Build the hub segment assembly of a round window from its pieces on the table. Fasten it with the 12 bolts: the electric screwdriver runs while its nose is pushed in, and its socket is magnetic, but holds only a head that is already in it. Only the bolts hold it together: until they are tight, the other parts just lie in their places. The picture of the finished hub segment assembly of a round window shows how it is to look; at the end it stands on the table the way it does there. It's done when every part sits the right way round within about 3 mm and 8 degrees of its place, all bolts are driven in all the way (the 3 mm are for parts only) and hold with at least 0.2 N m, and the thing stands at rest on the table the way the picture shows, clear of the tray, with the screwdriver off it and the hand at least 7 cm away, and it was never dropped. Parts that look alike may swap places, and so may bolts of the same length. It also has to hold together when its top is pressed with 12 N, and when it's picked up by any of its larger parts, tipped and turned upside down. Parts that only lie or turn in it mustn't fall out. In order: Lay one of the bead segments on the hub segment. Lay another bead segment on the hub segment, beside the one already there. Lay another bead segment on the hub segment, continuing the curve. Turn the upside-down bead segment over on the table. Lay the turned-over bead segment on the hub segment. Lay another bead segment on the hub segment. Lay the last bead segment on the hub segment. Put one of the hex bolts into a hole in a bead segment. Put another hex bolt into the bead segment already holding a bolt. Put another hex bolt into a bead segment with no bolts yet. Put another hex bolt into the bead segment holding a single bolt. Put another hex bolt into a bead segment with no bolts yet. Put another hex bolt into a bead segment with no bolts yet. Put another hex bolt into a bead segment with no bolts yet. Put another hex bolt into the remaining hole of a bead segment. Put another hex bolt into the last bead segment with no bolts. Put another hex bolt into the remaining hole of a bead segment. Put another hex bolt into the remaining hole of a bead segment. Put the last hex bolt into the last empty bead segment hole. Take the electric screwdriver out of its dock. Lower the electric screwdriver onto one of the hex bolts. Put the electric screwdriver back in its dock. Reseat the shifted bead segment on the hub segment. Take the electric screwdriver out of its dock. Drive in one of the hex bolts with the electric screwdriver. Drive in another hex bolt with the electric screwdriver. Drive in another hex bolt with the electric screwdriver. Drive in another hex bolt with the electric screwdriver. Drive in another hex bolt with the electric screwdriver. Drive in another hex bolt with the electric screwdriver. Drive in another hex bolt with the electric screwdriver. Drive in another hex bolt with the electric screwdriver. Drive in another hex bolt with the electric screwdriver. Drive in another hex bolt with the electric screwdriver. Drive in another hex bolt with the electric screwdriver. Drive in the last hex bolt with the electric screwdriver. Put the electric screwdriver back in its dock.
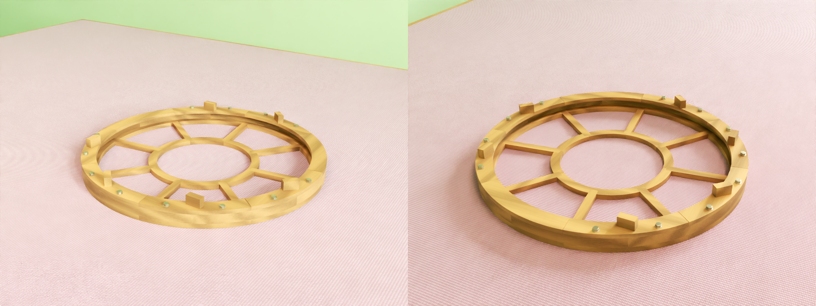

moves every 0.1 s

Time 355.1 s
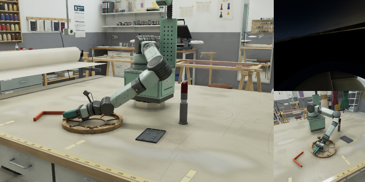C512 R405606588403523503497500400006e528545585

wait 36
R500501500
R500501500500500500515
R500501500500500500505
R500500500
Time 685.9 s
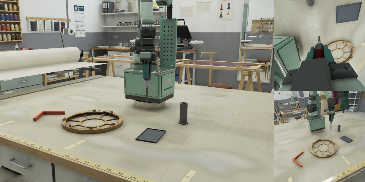C512 R516558596500600500465500406032e512433644

R554487485
R553488485501500500500e519503493
R553490486
R555492486
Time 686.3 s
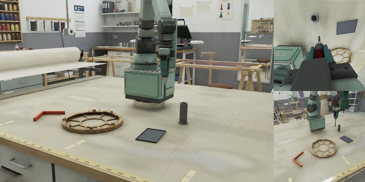C512 R538553590499600501465500406032e519434642

R550496487
R545499488
R533504491
R521512494
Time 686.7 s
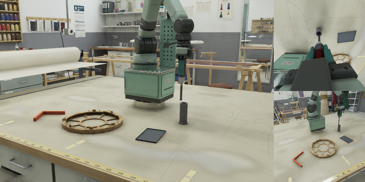C512 R557553585499600501465500406032e526438635

R509526496
R502536497
R500540500
R500536501
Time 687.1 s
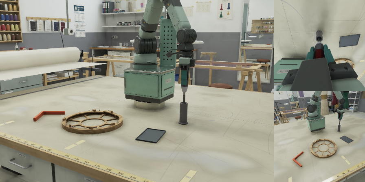C512 R559566584500600501465501406031e531444626

R500528501
R499521500
R500515500
R500512500
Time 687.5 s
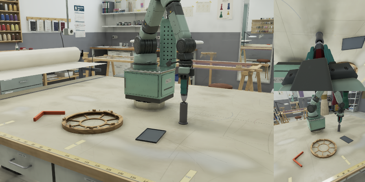C512 R559576584500600501465500406032e534449619

R500509500
R499507499
R499505499
R500503500
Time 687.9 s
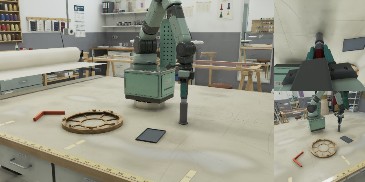C512 R559580584500600501465500406032e535451617

hold
R500500500
R500500500
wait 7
R500500501500500500518
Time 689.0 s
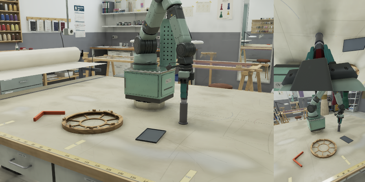C512 R559581584500600500465500406032e536451617

hold
hold
R500500500
hold
